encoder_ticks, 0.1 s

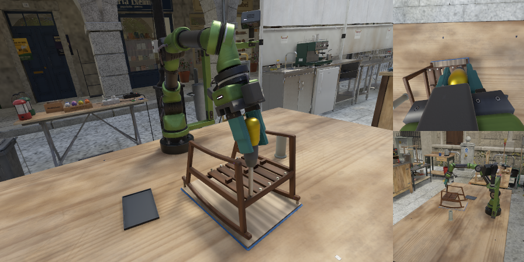R joints 16 36 15 61 -24 74 -35, 588 -52 241, 36 7 -93, 18 -98 0, 39. Camera 871 -317 416, -84 41 -35, 47 88 -9
2227,2460,2218,2744,1775,2890,1649,39

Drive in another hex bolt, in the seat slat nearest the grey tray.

2228,2464,2219,2750,1778,2882,1652,29
